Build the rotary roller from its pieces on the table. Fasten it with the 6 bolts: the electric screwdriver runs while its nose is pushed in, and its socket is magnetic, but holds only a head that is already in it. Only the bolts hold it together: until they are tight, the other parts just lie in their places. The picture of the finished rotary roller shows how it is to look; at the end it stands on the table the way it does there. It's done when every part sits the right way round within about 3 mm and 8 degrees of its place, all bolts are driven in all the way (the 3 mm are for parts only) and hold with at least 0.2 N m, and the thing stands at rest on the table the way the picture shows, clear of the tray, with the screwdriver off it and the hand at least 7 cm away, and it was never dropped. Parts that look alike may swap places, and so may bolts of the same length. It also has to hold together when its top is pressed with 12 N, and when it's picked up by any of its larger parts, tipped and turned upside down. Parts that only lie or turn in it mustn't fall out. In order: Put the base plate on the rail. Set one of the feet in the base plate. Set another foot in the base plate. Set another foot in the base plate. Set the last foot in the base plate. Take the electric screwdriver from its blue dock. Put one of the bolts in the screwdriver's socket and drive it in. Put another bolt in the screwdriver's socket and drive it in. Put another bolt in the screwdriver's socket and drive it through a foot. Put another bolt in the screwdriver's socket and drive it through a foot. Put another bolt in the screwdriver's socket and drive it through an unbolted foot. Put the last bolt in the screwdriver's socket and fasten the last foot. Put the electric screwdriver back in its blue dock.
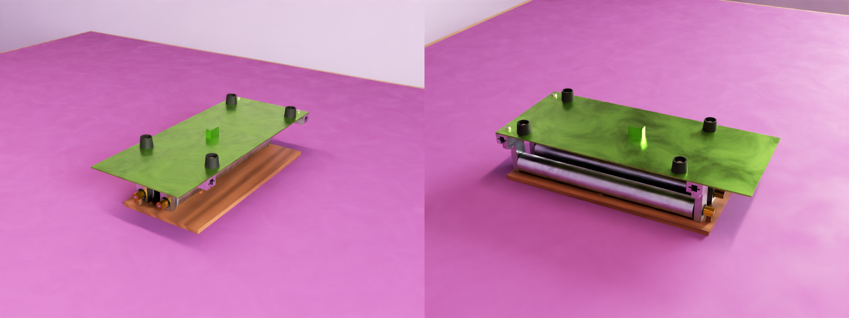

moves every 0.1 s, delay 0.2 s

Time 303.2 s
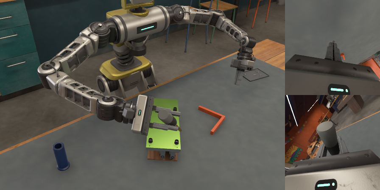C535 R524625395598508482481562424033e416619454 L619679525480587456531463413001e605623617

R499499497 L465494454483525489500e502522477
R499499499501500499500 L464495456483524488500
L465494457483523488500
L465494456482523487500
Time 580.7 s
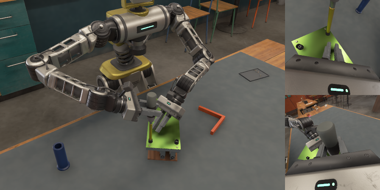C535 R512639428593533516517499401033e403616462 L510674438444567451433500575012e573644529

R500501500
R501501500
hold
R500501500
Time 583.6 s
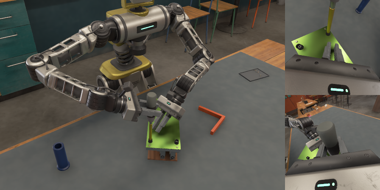C535 R512639428593534516517500402033e403616462 L510674438444567451433500575012e573644529

R500505500
hold
hold
hold
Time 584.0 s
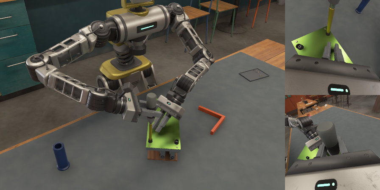C535 R512640428593533516517500402033e403616462 L510674438444567451433500575012e573644529

hold
hold
hold
Re501506500
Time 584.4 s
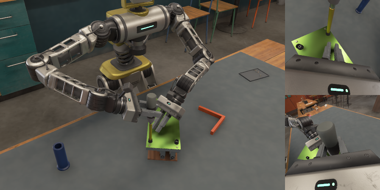C535 R512640428593533516517500401033e403616462 L510674438444567451433500575012e573644529

R500504500 L500501500
L500503500
L500505499
R500504500 L500507499
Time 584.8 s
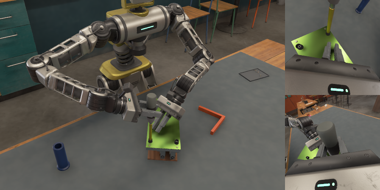C535 R512640428593533516517500402033e403617462 L510674438444567451433500575012e573644529

L500506500
L500506500
R500504500 L501507500
hold
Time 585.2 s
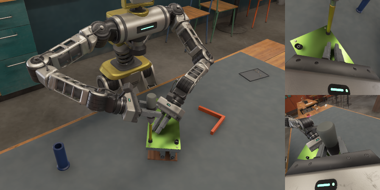C535 R512640428593533516517499402033e403617462 L510675438444566450433500575012e573645529

R500505500
hold
hold
L501508501e501497500
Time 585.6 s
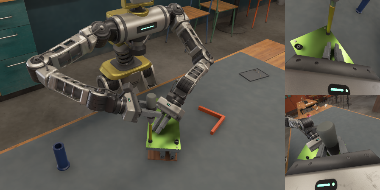C535 R512641428593533516517499402033e403617462 L510675438444566450434500575012e573645529

hold
L501507500
R500505500
hold
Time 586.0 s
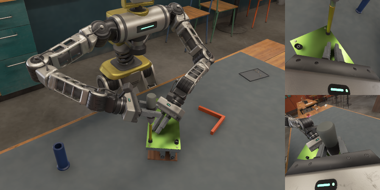C535 R512641428593533516517499401033e403617462 L510675438444566450434500575013e573644529

hold
L501506501
hold
hold
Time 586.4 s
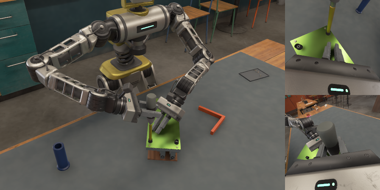C535 R512641428593533516517499401033e403617462 L510675438444566450434500575012e573644529

R500505500
hold
hold
hold
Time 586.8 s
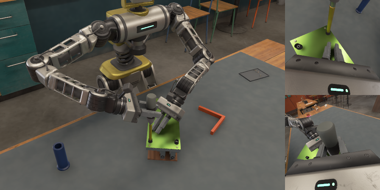C535 R512641428593533516517499402033e403617462 L510675438444566450433500575012e573644529

hold
hold
hold
hold
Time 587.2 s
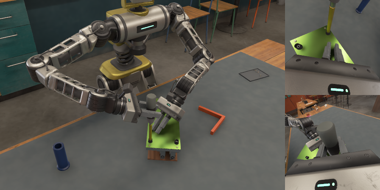C535 R512641428593533516517499401033e403617462 L510675438444566450433500575012e573644529

hold
hold
hold
hold
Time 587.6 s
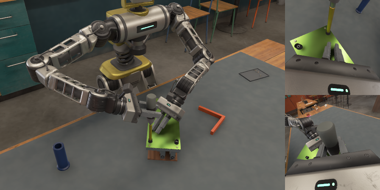C535 R512641428593533516517499401033e403617462 L510675438444566450433500575012e573644529

hold
hold
hold
hold
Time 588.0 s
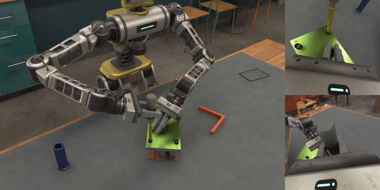C535 R512641428593533516517499402033e403617462 L510675438444566450433500575012e573644529

hold
hold
R500504500
hold
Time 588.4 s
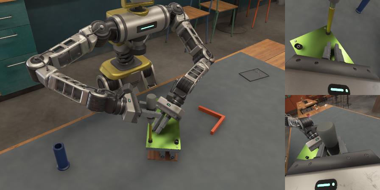C535 R512641428593533516517499402033e403617462 L510675438444566450434500575012e573644529

R500505500
hold
hold
hold
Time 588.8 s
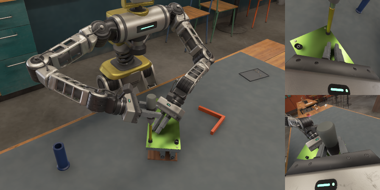C535 R512641428593533516517499402033e403617462 L510675438444566450434500575012e573644529

hold
R500505500
hold
hold
hold
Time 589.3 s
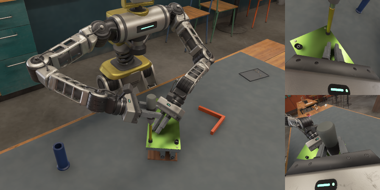C535 R512641428593533516517499402033e403617462 L510675438444566450433500575012e573644529

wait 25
R500505500
hold
hold
hold
hold
hold
hold
hold
hold
hold
hold
hold
hold
R500505500
hold
hold
hold
hold
hold
hold
hold
hold
hold
hold
hold
hold
hold
hold
hold
hold
hold
hold
hold
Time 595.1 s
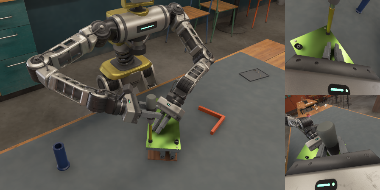C535 R512642428593533516517499401033e403617462 L510675438444566450433500575012e573644529

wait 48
L501505500
hold
L501506500
hold
L501505500
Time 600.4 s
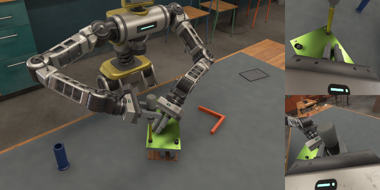C535 R512642428593533516517499401033e403617462 L510675438444566450434500575012e573644529

hold
L501506500
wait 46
R500504500
R500503500
R500500500
R500497500
R500492500
R500486500
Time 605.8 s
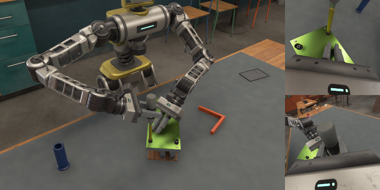C535 R512641428593533516517499401033e403617462 L510675438444566450434500575012e573644529

R500476499 L501503501
R500474499 L501498501
R500475499 L502490501
R499477500 L503482502501499500500
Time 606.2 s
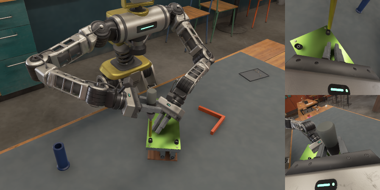C535 R512633428593534516517500402033e403615462 L510675438444567451434499575012e574644529

R499482501 L509480508504495502500
R500488501 L516482514508492504503
R501493500 L526489522511488505500
R500497500 L535497528514485507495
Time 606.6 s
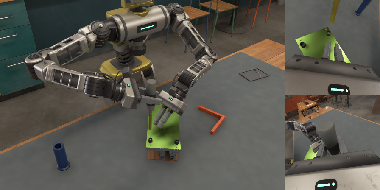C535 R511626428593534516517500402033e403614462 L513668440445568451430495571012e576641529

L540503532516482508500
L541505534517481508500
L541506535517480508500
L542506535516479508500
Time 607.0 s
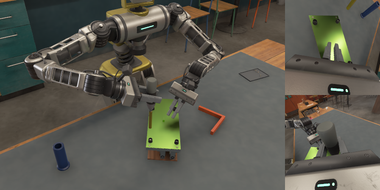C535 R511625428593534516517500402033e403614462 L530667454451574454416472546011e590641542

L542507536516479508500
L541506536516479507500
L540507537515478507500
L541508537515478507500
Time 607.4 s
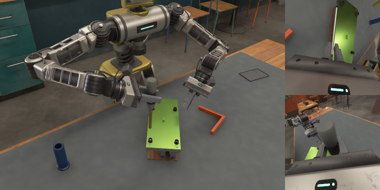C535 R511625428593534516517500402033e403614462 L546669467455578457411457514011e598642553

L542508536514478507500
L542507534514477506500
L542507535513477506500
L542506535513477506500
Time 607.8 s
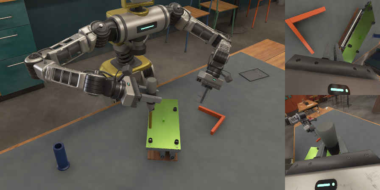C535 R511625428593534516517500402033e403614462 L565672482462583460417450475011e605640570

L541507536512476505500
L541507536512476505503
L541507537512476505500
L542505536511476505496
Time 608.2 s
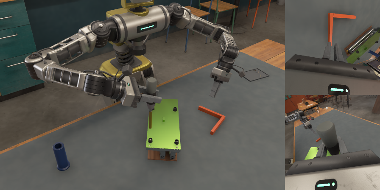C535 R511625428593534516517500402033e403614462 L583675497468588464437452439011e609636586

L542505535510475504500
L543505535510475504500
L542506535509475503500
L542506535509475503500
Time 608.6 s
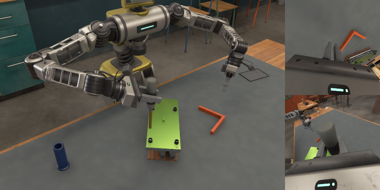C535 R511625428593534516517500402033e403614462 L601677512475591468467461414009e609630600

L541506535509475503500
L541506535508474503500
L541506535507474502500
L541505535507474502500
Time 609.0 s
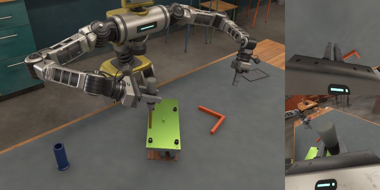C535 R511625428593534516517500402033e403614462 L622680528483595472509473404009e608622611

L542505535506474501500
L542507536506473501500
L542507535506473501500
L543505535505473500500
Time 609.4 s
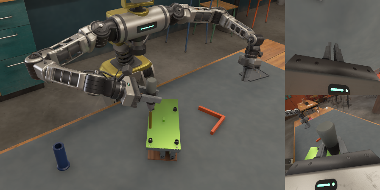C535 R511625428593534516517500402033e403614462 L638682541490596475542482411009e607619615

L543504534504474500500
L543505535504474500500
L540507532504475500500
L536508530503477499500
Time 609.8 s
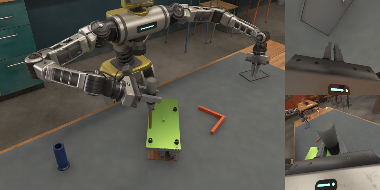C535 R511625428593534516517500402033e403614462 L657684556498598480574488433009e607618616

L528510524502481499500
L520511517502486499500
L511510509501493499500
L505509504501497499500
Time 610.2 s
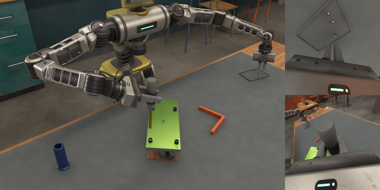C535 R511625428593534516517500402033e403614462 L672689568504599484592490461009e608622612

L501506501
hold
hold
hold
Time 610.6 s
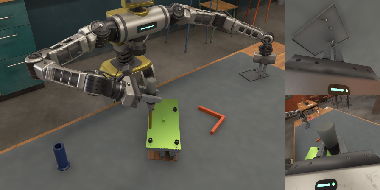C535 R511625428593534516517500402033e403614462 L673691569505599485593490464009e608623611

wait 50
L500501501
L500502502
L499503502501500500500
hold
L499502500
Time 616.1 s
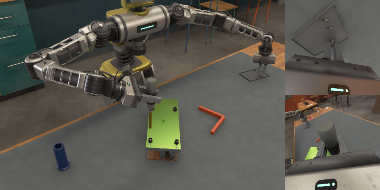C535 R511625428593534516517500402033e403614462 L673692569505599485593490464009e608623611

L500503500
hold
L500501501
L500500501500500499497
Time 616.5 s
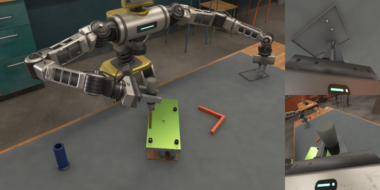C535 R511625428593534516517500402033e403614462 L673693569505599486593490464009e608623611

hold
hold
hold
L499500501
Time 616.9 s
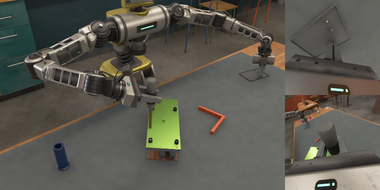C535 R511625428593534516517500402033e403614462 L673693569506599486592489463003e608623611

L499499502
L499499503500500501500
L498500503501500502500
L498501502501500503500
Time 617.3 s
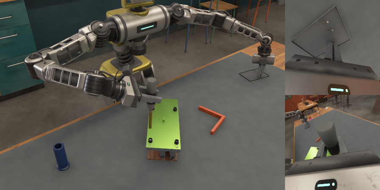C535 R511625428593534516517500402033e403614462 L673693570506599486592489464003e608623612

L499501502502500505500
L500502501502500506500
L500501500502500505500
L500501501501500503500
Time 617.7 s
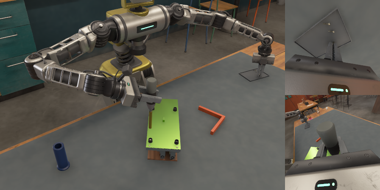C535 R511625428593534516517500402033e403614462 L672693571500599488593495463003e609624608

hold
L500500500
hold
hold
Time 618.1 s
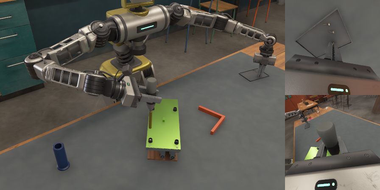C535 R511625428593534516517500402033e403614462 L672693571496599489593499463003e609625606

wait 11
L500500500500500500495
hold
hold
hold
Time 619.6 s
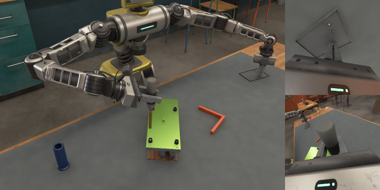C535 R511625428593534516517500402033e403614462 L672693571496599489593499463002e609625606

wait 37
R502499499 L500499501
R507499497 L500495501
R514499493500501500500 L498490499500501500500
R521500489500503500500 L495485496499503501500
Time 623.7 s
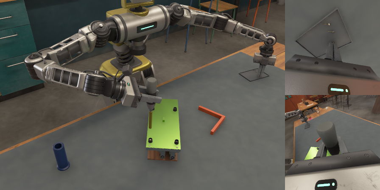C535 R512625428593534516517500402033e403614462 L672693571496599489593499463001e609625606

R525500486500504500500 L490483490498506501500
R527499484500504500500 L483483483496511500500
R524499486500504500500 L475487475494516500500
R518499490 L469492467491520500500
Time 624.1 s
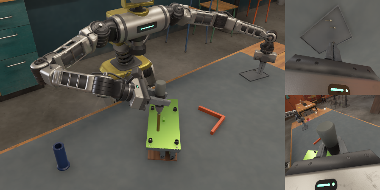C535 R520625423593534514514500401033e410617457 L670687569495599488591499459001e609622608

R511499494499502500500 L464495462490523500500
L462495460489524500500
R501499500 L461495459489524499500
L461496459489524498500
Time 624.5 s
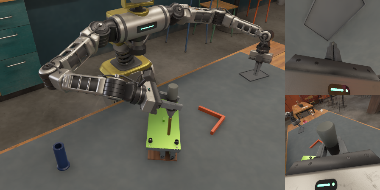C535 R528625418593534510510500401033e418619453 L657683556491597479576493436001e607620614

L461497459488524497500
L461497460487523496500
L462495460487523495500
L463494459487522495500
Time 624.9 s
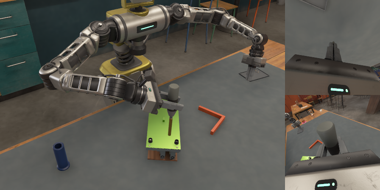C535 R528625418594534509510500400033e418619453 L640682539485593468548479415001e607620615

L464494459487522494500
L463494460486522493500e503509489
L462494460486521493500
L463495460486520492500
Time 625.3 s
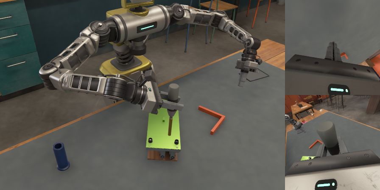C535 R528625418594534509510500400033e418619453 L623679522479587456516459410001e607624612

L463495460485520491500
L463494460485520491500
L462494460485519490500
L462494460484518490500
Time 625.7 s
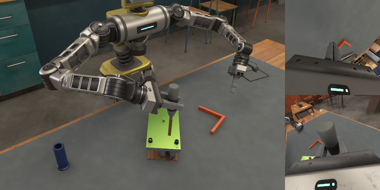C535 R528625418594534509510500401033e418619453 L604677503473579445479439424001e608632603

L461495461484518489500
L461495461484517488500
L461495461484517488500
L461495461483516488500
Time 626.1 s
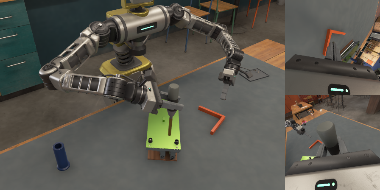C535 R528625418594534509510500400033e418619453 L590675488468570437454430445001e607638595

L462495461483515487500
L462494462483514486500
L463493462482514486500
L463494462482513486500
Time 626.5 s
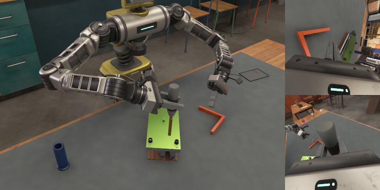C535 R528625418594534509510500400033e418619453 L572673471463560429432431477001e604646581

L462495462482512485500
L461494462482512485500e484506465
L462494461482511485500
L462494461482510484500
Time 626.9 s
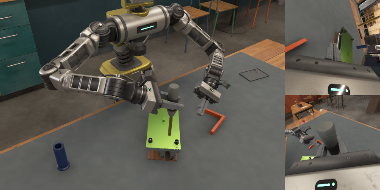C535 R528625418594534509510500400033e418619453 L556670455459548422417445509001e597652567

L462494461481509484500
L462493461482508484500
L465494462484507486500
L470496464487505488500e479489465
